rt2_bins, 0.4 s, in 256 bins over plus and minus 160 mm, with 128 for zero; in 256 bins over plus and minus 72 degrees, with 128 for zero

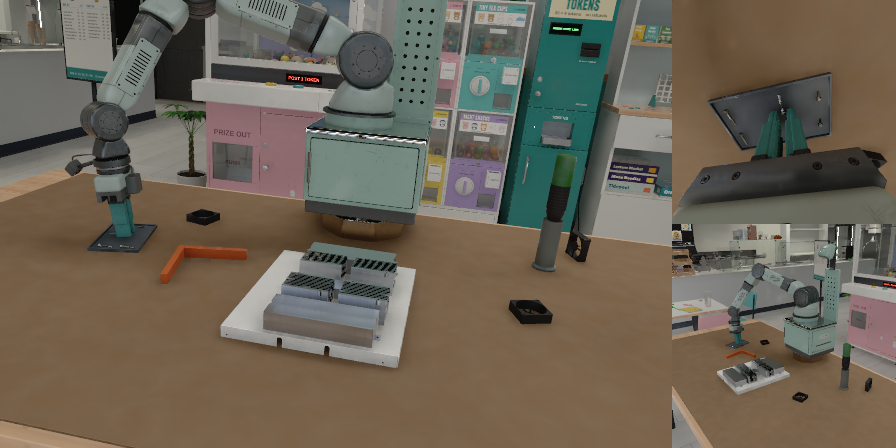R 253 -461 17, -3 12 -99, -98 -21 0, 11. Camera 1210 152 428, -93 -17 -33, -20 98 7

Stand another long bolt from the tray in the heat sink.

0 128 129 126 128 128 128 238
